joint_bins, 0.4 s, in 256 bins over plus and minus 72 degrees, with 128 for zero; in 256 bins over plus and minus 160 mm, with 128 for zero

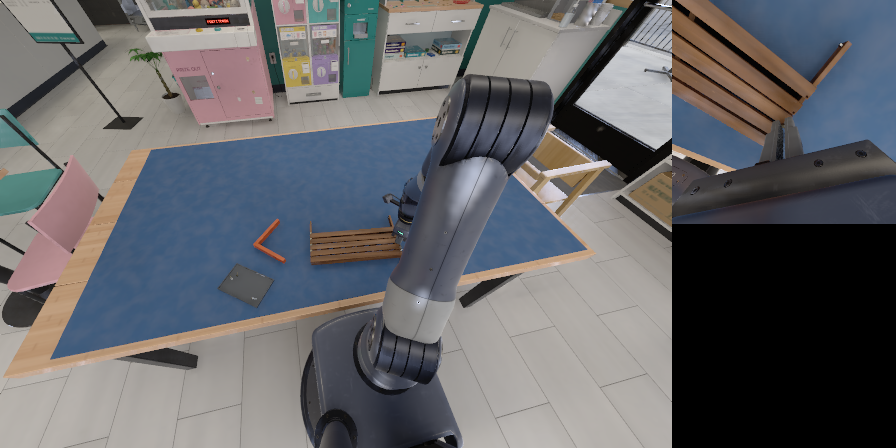R joints 27 33 109 0 38 -74, 379 -161 41, 0 0 -100, 73 -68 0, 6. Torso joints 430. Base. Camera 13 138 687, 59 -12 -80, -20 -98 0

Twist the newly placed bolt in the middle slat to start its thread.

128 128 128 128 128 139 7 128 128 128 128
